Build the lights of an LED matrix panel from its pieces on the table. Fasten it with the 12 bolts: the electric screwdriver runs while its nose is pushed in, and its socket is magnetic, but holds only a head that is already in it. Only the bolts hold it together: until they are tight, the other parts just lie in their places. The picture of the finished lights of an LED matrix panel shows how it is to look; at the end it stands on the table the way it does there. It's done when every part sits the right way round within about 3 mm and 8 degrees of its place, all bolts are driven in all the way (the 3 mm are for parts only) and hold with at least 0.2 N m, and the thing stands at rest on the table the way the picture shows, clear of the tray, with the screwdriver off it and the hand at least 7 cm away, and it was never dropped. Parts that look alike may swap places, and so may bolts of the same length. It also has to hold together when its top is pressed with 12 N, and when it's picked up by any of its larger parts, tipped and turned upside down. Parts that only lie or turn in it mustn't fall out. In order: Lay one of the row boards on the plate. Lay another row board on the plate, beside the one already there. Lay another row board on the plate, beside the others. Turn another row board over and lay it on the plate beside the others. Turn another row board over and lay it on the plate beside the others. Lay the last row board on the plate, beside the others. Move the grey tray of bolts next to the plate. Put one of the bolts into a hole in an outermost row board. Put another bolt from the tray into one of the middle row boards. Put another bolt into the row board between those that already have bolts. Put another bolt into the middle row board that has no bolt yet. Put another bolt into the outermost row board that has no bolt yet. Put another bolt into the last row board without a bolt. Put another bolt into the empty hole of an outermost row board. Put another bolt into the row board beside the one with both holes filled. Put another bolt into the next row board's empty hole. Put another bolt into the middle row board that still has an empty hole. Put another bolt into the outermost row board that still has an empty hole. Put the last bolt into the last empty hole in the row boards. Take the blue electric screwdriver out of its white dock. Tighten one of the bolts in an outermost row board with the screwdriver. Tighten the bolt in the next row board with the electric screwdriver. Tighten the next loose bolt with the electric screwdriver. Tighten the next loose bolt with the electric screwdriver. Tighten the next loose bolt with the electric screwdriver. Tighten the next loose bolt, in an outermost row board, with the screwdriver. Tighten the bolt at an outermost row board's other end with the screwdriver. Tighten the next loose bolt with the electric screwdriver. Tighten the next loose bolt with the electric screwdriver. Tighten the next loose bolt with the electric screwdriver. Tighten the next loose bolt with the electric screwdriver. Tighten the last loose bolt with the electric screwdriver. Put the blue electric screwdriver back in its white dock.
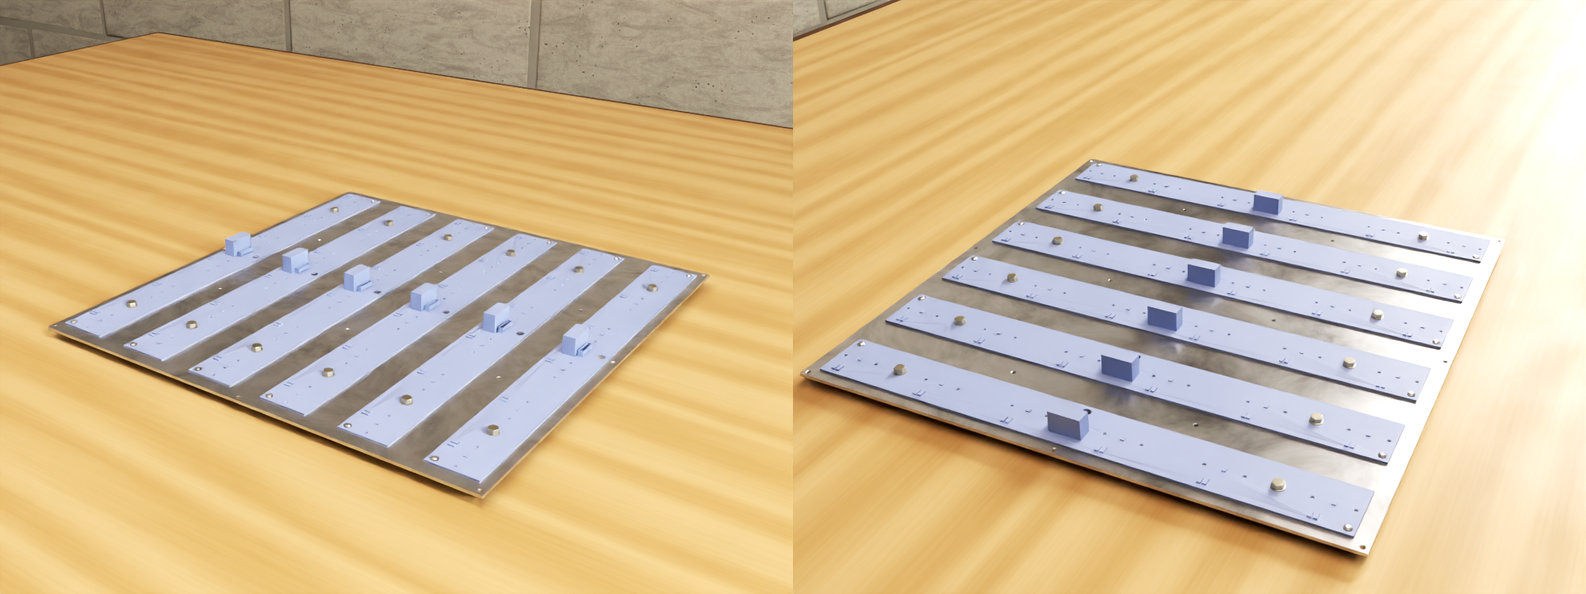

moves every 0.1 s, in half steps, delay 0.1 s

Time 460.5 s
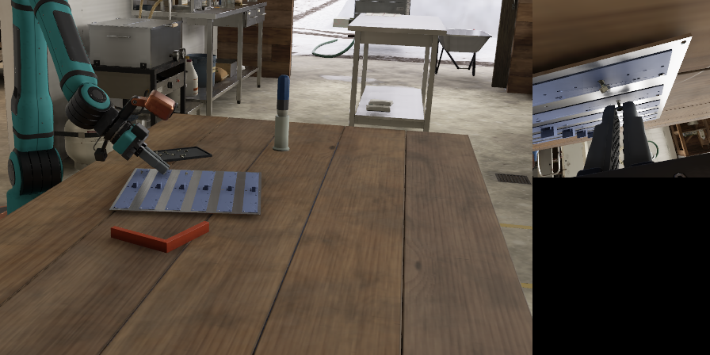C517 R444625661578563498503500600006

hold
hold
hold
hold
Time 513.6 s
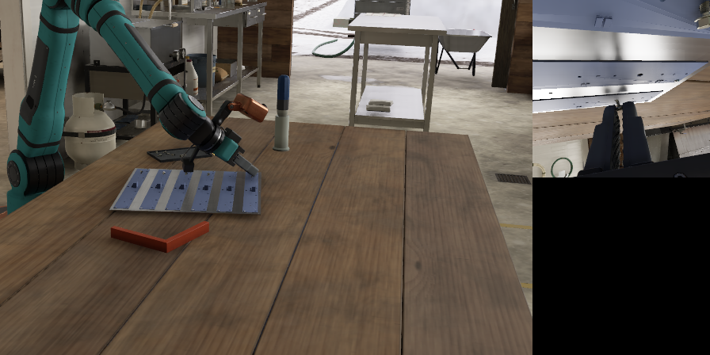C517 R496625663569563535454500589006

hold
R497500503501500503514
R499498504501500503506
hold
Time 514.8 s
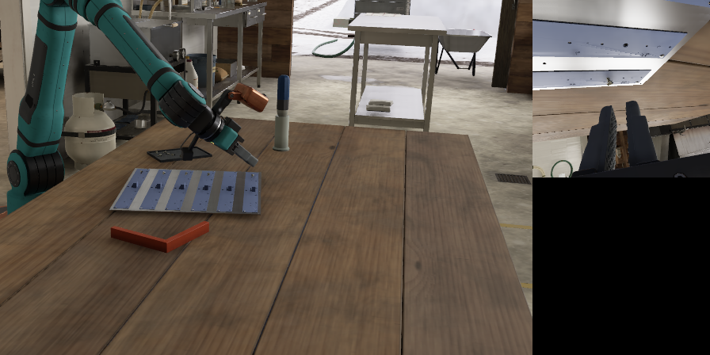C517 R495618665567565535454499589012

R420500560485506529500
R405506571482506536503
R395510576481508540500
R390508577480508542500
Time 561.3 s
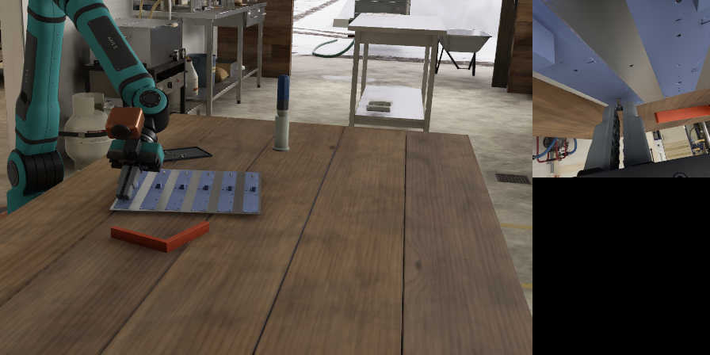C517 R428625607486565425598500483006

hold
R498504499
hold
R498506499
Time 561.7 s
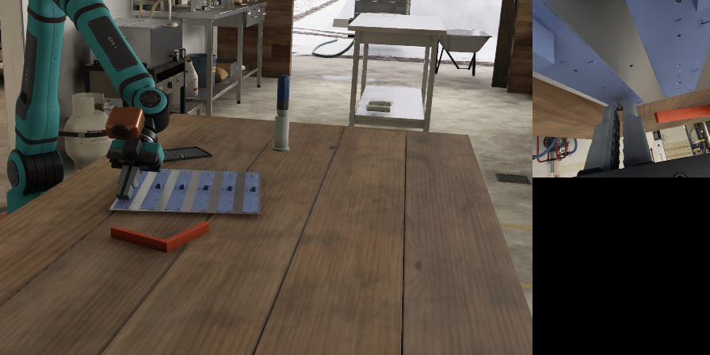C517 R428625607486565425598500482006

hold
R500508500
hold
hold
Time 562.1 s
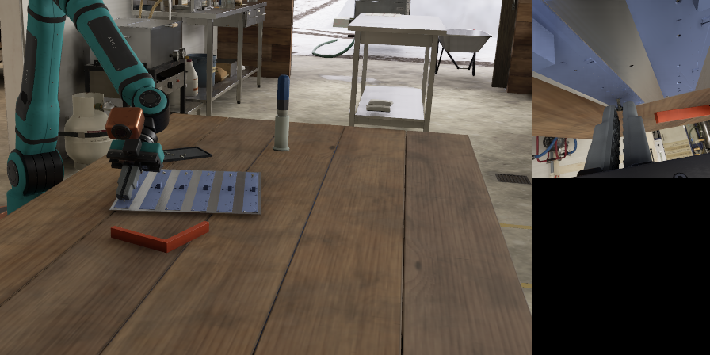C517 R428625607486565425598500483006

R500508500503500499500
hold
hold
hold
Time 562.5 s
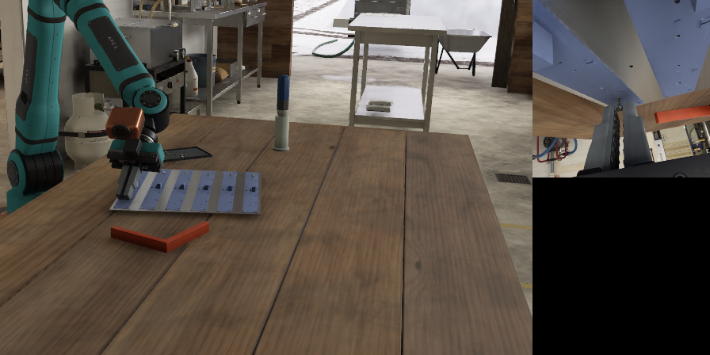C517 R428625607486565425598500482006

hold
hold
hold
hold
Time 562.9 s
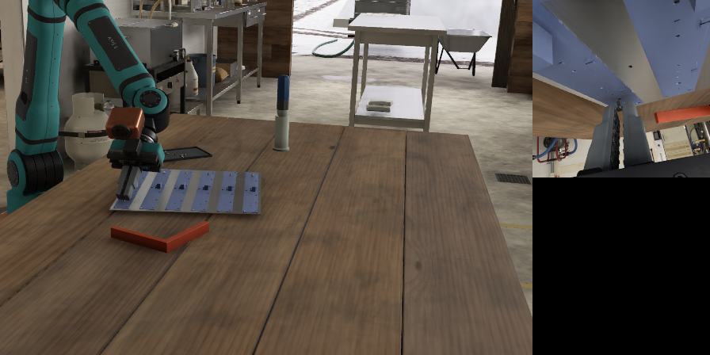C517 R428625607486565425598500482006

hold
R497508501
hold
hold
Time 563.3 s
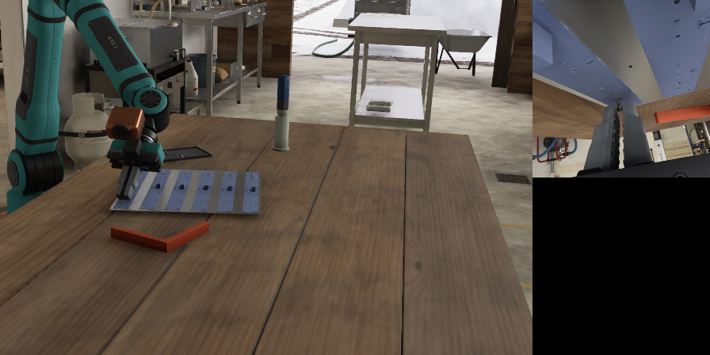C517 R428625607486565425598500482006

hold
R498508499
hold
R496506499
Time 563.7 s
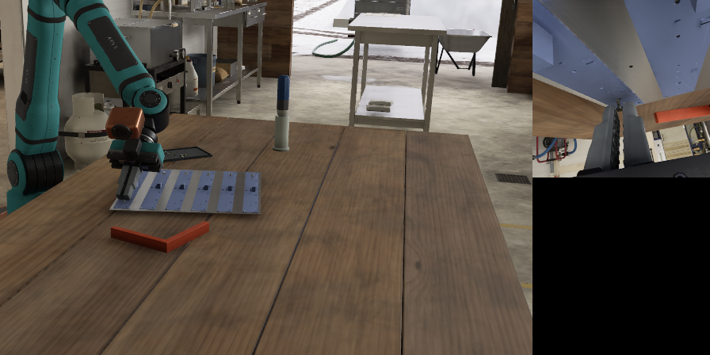C517 R428625607487565425598500483006

R497506497
hold
hold
R497506497
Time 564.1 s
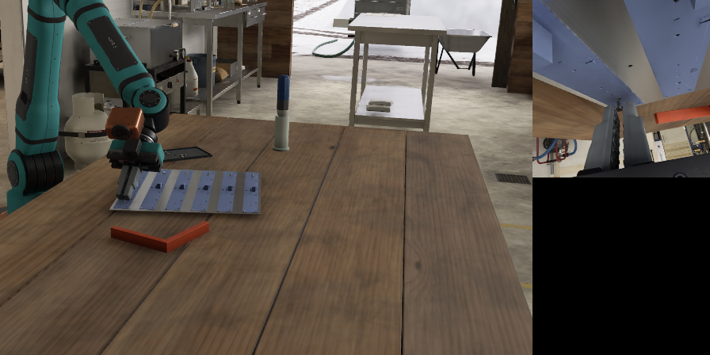C517 R428625607487565425598500483006

hold
hold
hold
R497502501
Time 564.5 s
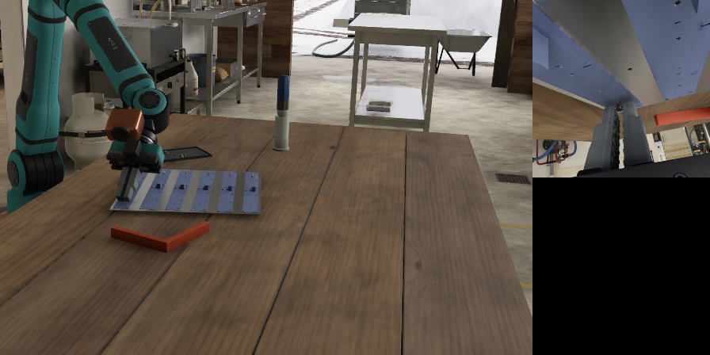C517 R428625606487565425598500483006

hold
hold
hold
hold
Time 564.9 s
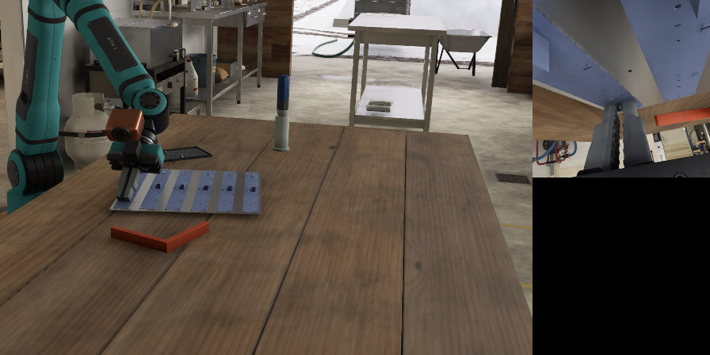C517 R428626606487565425598500483006

hold
hold
hold
hold
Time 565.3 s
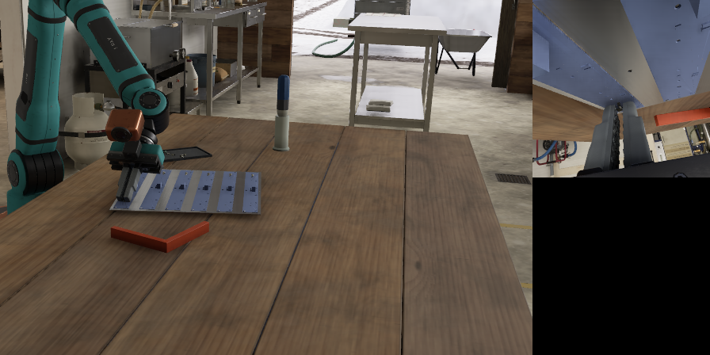C517 R428626606487565425598500483006

hold
hold
hold
hold
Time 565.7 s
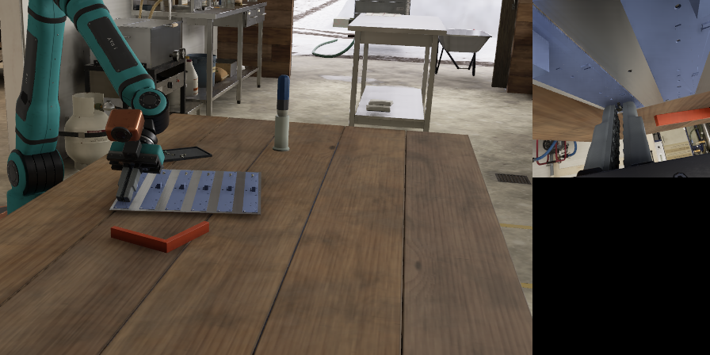C517 R428626606487565425598500483006

hold
hold
hold
hold
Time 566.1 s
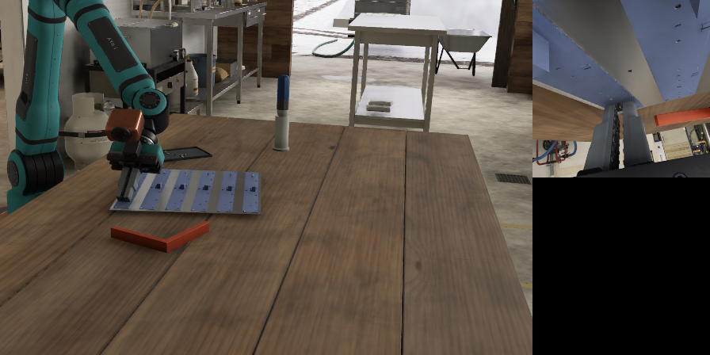C517 R428626606487565425598500483006

hold
hold
hold
hold
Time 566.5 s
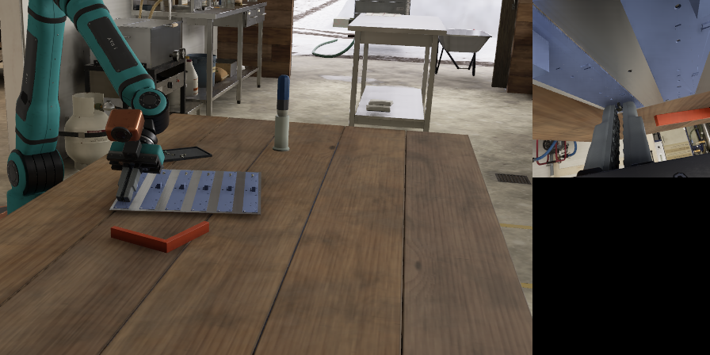C517 R428626606487565425598500483006

hold
hold
hold
hold
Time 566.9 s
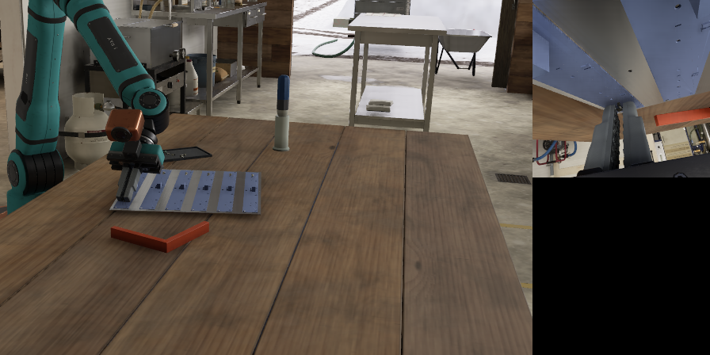C517 R428626606487565425598500483006

hold
hold
hold
hold
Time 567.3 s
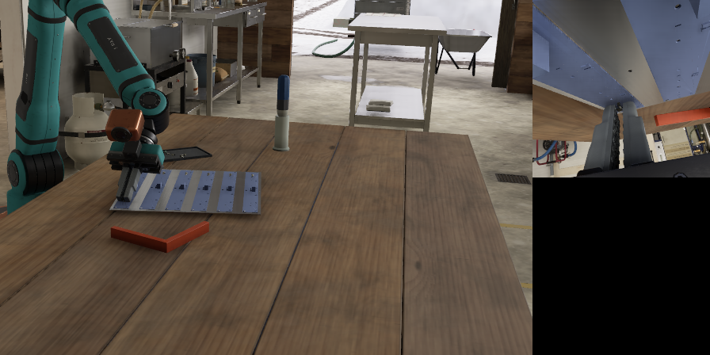C517 R428626606487565425598500483006

hold
hold
hold
hold
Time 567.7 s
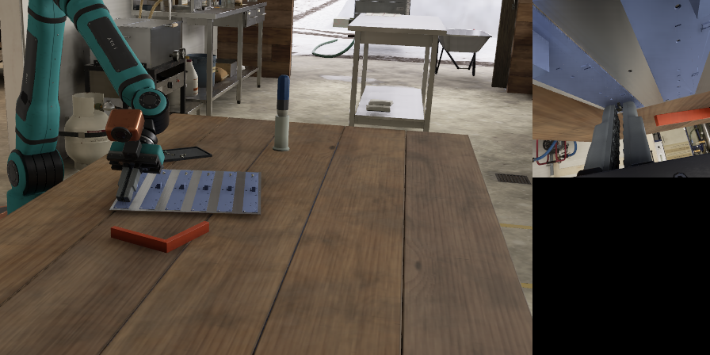C517 R428626606487565425598500483006

hold
hold
hold
hold
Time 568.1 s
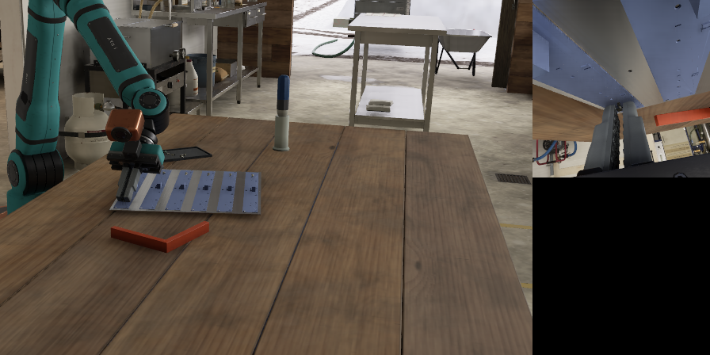C517 R428626606487565425598500483006

hold
hold
hold
hold
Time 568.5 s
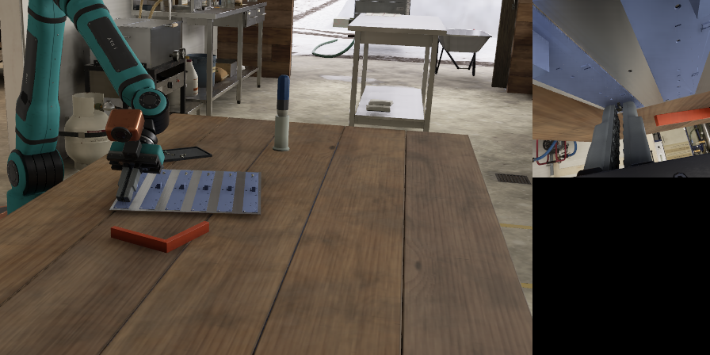C517 R428626606487565425598500483006

hold
hold
hold
hold
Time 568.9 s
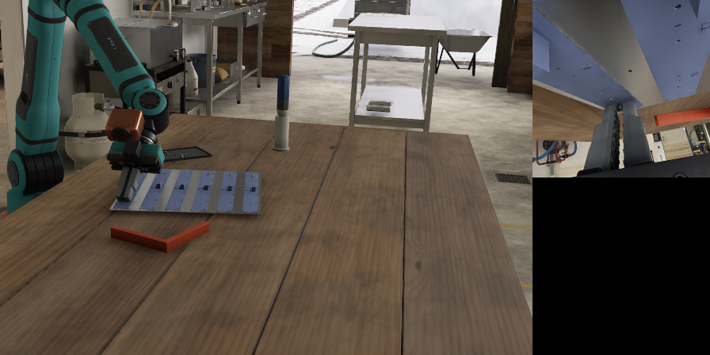C517 R428626606487565425598500483006

hold
hold
hold
hold
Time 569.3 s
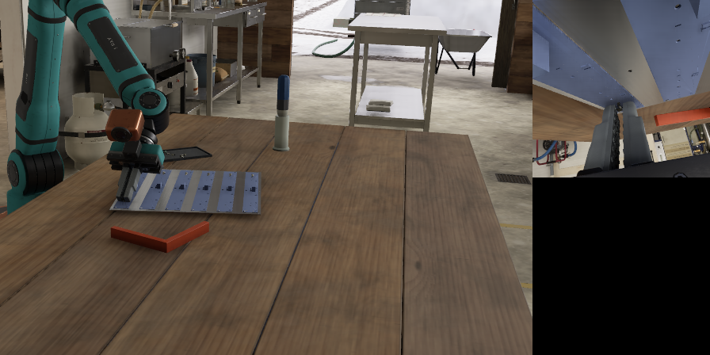C517 R428626606487565425598500483006

hold
hold
R496500499500500500509
hold
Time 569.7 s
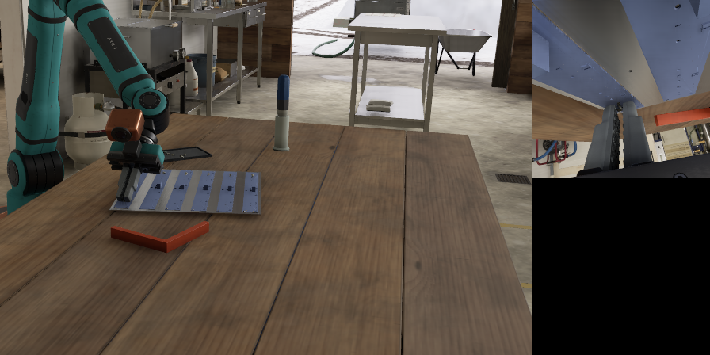C517 R428626606487565425598500483006

R498500499500500500515
R498500499499500502504
R499498502
R501486503
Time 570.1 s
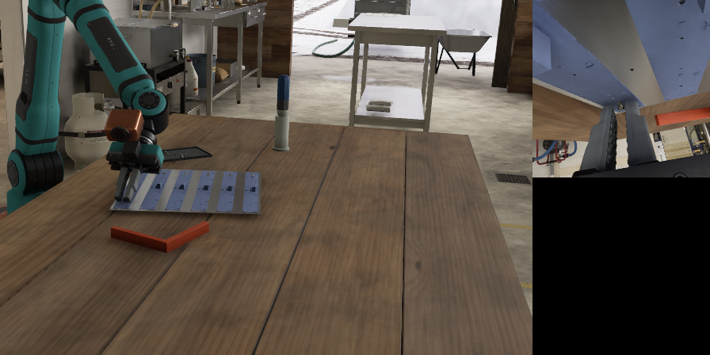C517 R428626606487565425598500483011

R500468504
R498452510503502499500
R497448518504504500500
R499460542511508498500
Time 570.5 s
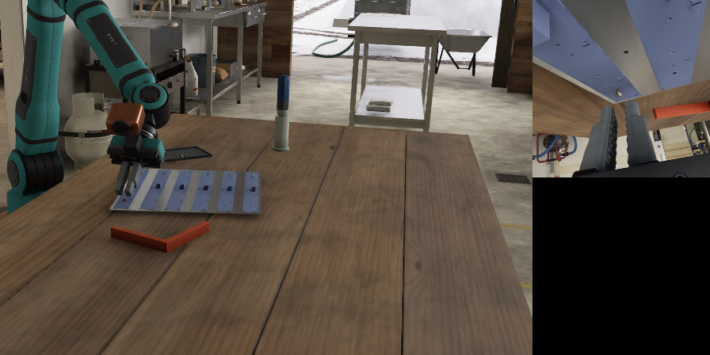C517 R428621607486566426598501482011

R504476574518512498500
R510490606525518496500
R512498628530520494500
R512502639533522493500
